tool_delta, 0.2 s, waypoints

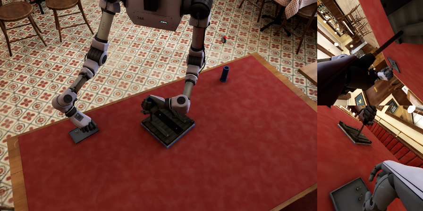R -393 1167 794, 7 100 -4, 90 -8 -43, 15, tips 15 25 109, 23 68 110, 5 44 74, -11 40 66, -27 38 59. L -95 1030 810, -84 8 -54, 53 -14 -84, 0, tips 35 -64 103, 21 -39 66, 5 -38 67, -11 -33 62, -26 -31 59. Base. Camera 1205, 0 77 64, 100 0 0

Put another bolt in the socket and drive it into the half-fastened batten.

R501500500500500500499t500499500i500500500m500500500r500500500l500500500 L503499499500499500500t500500499i500494492m502492489r501491492l500490489 B500500500
